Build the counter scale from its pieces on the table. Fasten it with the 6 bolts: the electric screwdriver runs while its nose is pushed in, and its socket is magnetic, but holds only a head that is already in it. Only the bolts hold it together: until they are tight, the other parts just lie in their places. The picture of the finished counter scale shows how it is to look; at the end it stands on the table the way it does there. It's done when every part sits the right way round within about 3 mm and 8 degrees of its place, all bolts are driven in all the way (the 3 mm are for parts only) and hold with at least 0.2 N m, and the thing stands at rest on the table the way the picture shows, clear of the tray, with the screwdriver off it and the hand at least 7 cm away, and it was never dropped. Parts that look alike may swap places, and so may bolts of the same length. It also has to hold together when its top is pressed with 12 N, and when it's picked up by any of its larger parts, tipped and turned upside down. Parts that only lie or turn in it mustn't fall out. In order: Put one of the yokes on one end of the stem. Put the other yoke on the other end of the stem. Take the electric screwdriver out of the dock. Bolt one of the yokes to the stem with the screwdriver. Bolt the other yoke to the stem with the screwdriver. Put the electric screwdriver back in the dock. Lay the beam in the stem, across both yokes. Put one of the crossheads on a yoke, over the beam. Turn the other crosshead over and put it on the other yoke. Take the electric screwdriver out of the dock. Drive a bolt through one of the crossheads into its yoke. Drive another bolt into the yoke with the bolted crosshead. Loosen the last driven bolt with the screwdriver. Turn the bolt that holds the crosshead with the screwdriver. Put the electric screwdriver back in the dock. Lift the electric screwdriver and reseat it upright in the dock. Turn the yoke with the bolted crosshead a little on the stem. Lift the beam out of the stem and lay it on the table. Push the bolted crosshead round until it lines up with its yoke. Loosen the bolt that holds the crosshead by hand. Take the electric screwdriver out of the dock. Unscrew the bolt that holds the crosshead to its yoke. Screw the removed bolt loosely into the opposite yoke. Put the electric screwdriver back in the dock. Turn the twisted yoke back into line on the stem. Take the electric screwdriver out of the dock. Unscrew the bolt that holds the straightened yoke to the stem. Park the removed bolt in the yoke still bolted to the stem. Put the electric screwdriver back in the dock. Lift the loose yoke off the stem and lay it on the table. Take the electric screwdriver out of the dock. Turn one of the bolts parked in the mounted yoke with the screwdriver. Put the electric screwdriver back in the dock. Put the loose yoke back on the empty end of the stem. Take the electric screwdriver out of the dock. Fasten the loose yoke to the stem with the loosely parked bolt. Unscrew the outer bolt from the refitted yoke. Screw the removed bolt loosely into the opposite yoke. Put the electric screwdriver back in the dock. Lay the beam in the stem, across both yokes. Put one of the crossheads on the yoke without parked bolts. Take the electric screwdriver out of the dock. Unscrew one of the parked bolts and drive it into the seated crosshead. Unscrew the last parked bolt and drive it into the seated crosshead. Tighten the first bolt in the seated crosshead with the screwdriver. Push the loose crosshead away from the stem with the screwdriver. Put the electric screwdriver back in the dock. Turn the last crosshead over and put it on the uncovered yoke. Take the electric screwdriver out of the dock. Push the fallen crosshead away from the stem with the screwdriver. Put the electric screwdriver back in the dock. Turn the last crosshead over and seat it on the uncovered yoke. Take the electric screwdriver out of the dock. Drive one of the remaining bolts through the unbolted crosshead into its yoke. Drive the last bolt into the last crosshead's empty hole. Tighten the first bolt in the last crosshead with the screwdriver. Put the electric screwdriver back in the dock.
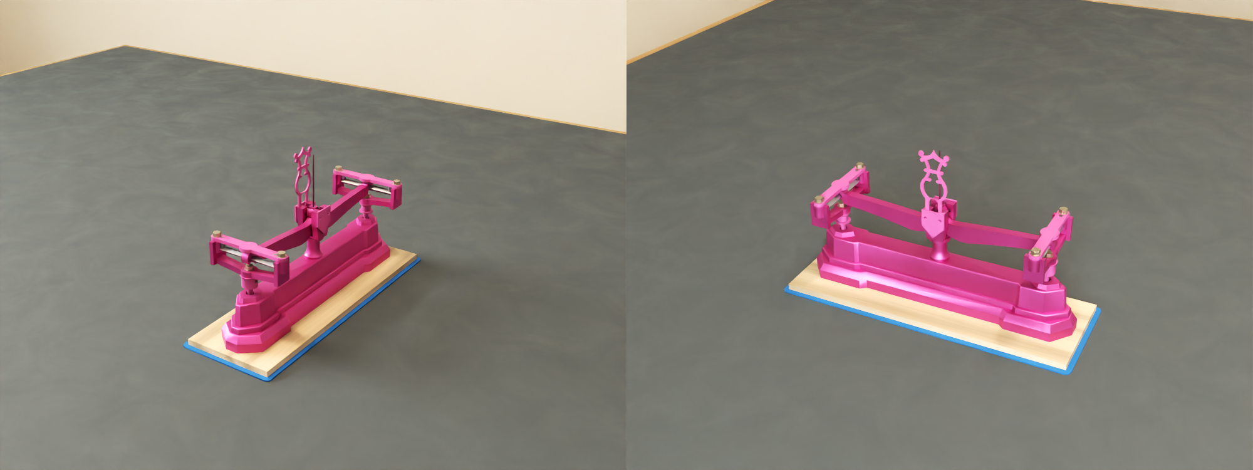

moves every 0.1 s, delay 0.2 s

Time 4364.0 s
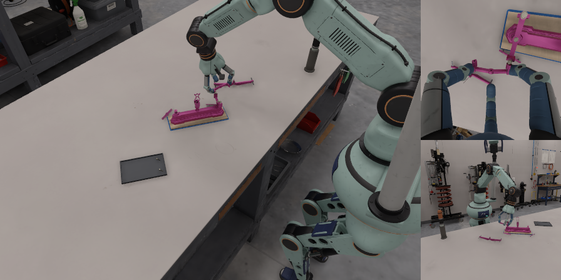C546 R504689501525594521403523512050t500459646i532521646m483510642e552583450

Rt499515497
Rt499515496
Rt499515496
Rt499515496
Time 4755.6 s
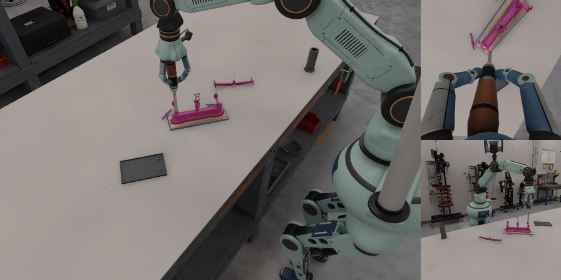C546 R467658463498600499546501411022t500475645i515507644m485507644e549576435

R499494499500519500500t498530483
R499496499500534500500t498530483
R498498500499544500500t498530483
R498499501499548500500t498530483
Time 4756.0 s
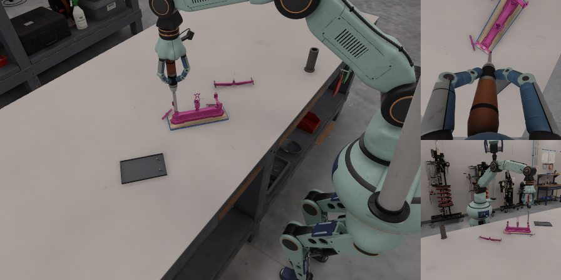C546 R467656463498600500532501405022t500475645i515507644m485507644e549576435

R498499501500549500500t498530483
R498499501500550500500t498530483
R498500501500549500500t498530483
R499500501500550500500t498530483
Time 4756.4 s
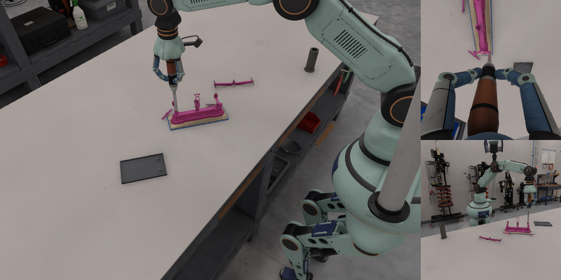C546 R466656464498600501463500407022t500475645i515507644m485507644e548577435

R499499501500550500500t498530483
R499499502500550500500t498530483
R499499502500550500500t498530483
R500499502500549500500t498530483
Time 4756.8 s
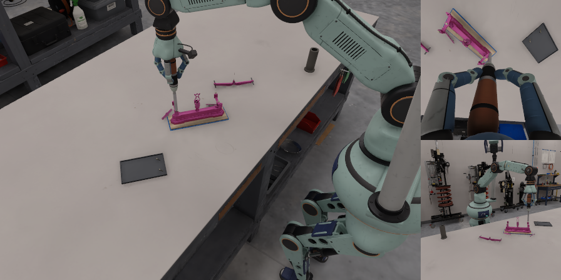C546 R465656464500600502405500468022t500475645i515507644m485507644e547580435

R501499502500550500500t498530483
R501500503500549500500t498530483
R501500503500550500500t498530483
R502499502500550501500t498530483
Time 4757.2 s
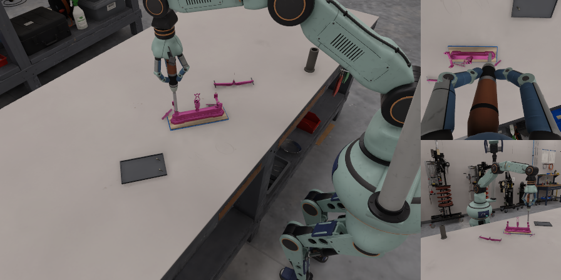C546 R465656465502600502409501542022t500475645i515507644m485507644e546581436

R502499501500550501500t498530483
R502499500499550500500t498530483
R502499500499550500500t498530483
R503498500500549500500t498530483
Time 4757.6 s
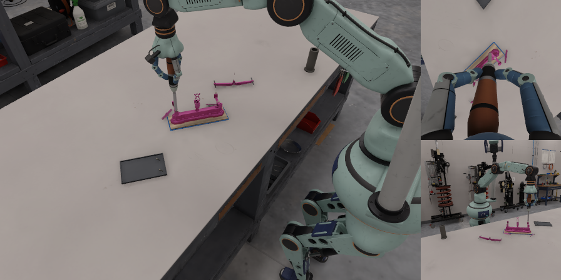C546 R466656466502600501463500593022t500475645i515507644m485507644e546582436

R503498500500550500500t498530483
R503499499500550500500t498530483
R502499499500550500500t498530483
R502499499500549500500t498530483
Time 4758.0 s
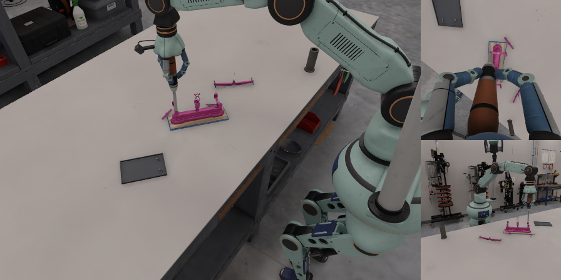C546 R467656466502600499538501593022t500475645i515507644m485507644e547580437

R502499498500550500500t498530483
R501499498500550500500t498530483
R501499498500544500500t498530483
R501500499500535500500t498530483
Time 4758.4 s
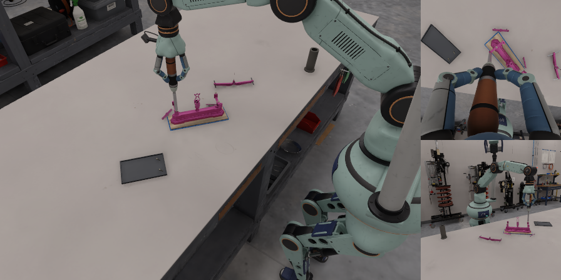C546 R468656465501600498591500541022t500475645i515507644m485507644e548579437

R500499499500523500500t498530483
R500499499500511500500t498530483
Rt498530483
Rt498530483
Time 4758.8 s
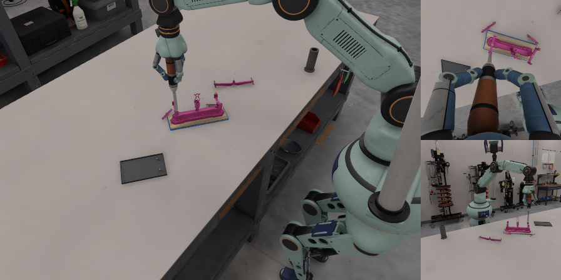C546 R468656465500600498600500498022t500475645i515507644m485507644e548578436

Rt498530483
Rt498530483
Rt498530483m527475474
Rt498530483
Rt498530483
Rt498530483
Rt498530483
Rt498530483
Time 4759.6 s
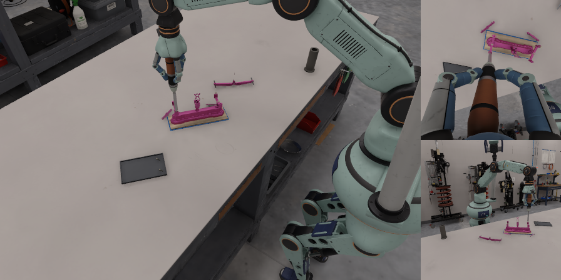C546 R468656465500600498600500496022t500475645i515507644m485507644e548578436

Rt498530483
Rt498530483
Rt498530483
Rt498530483
Rt498530483
Rt498530483
Rt498530483
Rt498530483
Rt498530483
Rt498530483
Rt498530483
Rt498530483
Rt498530483
R500500500t498530483
R500501500t498530483
R500502500t498530483
R500502500500499500500t498530483
R500502501500491500500t498530483
R500501501500481500500t498530483
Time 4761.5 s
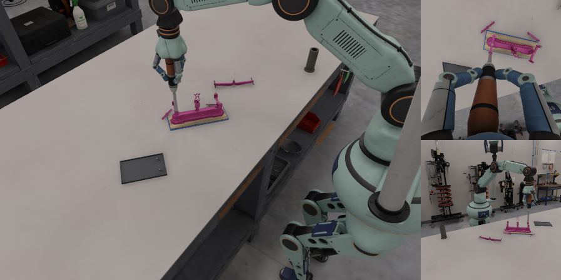C546 R468657465500600498600500497022t500475645i515507644m486507644e548578436

R500500502500470500500t498530483
R500500502500460500500t498530483
R499500502500456500500t498530483
R499500502500455500500t498530483
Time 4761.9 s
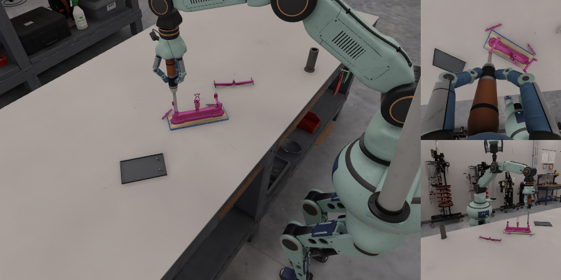C546 R468658465501600498592500540022t500475645i515507644m485507644e547579437

R499500501500455500500t498530483
R498500501500454500500t498530483
R498500501500455500500t498530483
R498500501500455500500t498530483
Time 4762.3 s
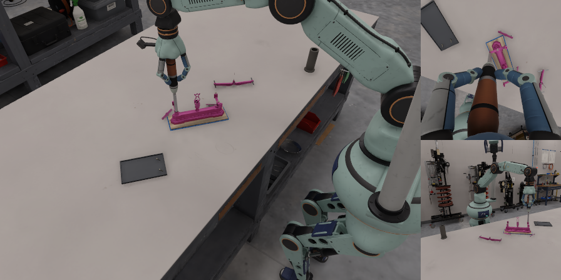C546 R467658466502600498545500589022t500475645i515507644m485507644e546581437

R498500500500454500500t498530483
R498500499500454500500t498530483
R498500499500454500500t498530483
R498500499500455500500t498530483
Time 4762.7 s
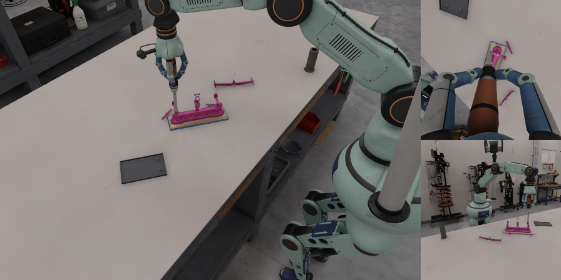C546 R466658466503600500477501597022t500475645i515507644m485507644e546582437

R498500499500455500500t498530483
R498500498500454500500t498530483
R499500498500454500500t498530483
R499500498500455500500t498530483
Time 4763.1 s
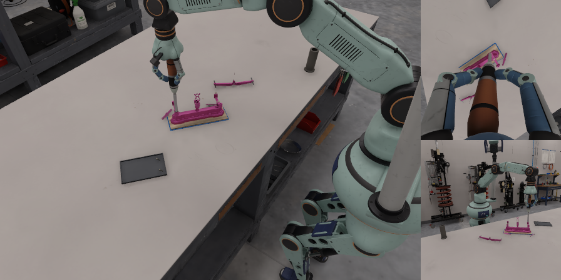C546 R465658466502600502420501560022t500475645i515507644m485507644e545582436

R500500498500455500500t498530483
R500500498500455500500t498530483
R500500498500455500500t498530483
R501500498500455500500t498530483
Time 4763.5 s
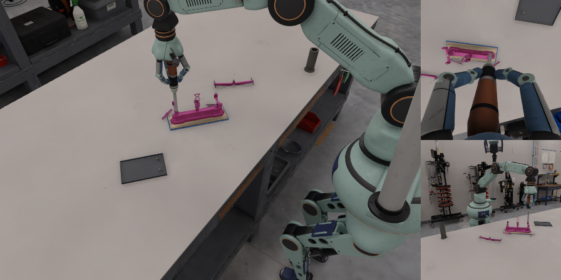C546 R465657465500600502400500504022t500475645i515507644m485507644e546581435

R501500498500455500500t498530483
R501500498500455500500t498530483
R501500499500454500500t498530483
R502500499500454500500t498530483
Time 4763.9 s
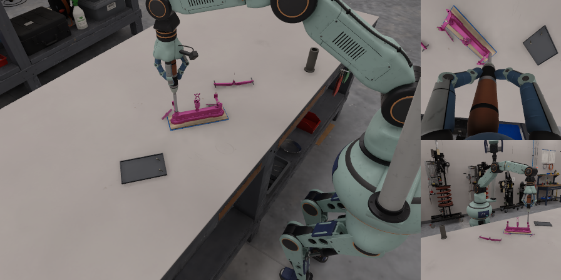C546 R465657464499600502426500433022t500475645i515507644m485507644e547578435

R502500499500455500500t498530483
R502500499500455500500t498530483m526475474
R502500500500455500500t498530483
R502500500500455500500t498530483
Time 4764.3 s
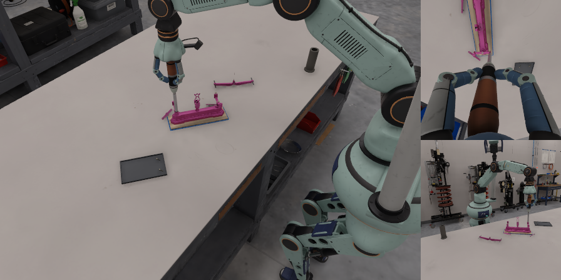C546 R466657463498600501478500402022t500475645i515507644m486507644e548577435

R501500500500462500500t498530483
R501500500500472500500t498530483
R501500500500484500500t498530483
Rt498530483
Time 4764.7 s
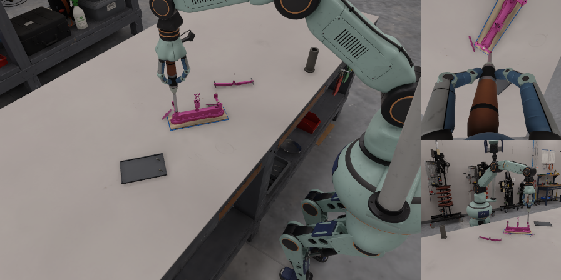C546 R467657463498600499538500408022t500475645i515507644m486507644e549577435

Rt498530483
Rt498530483
Rt498530483
Rt498530483
Rt498530483
Rt498530483
Rt498530483
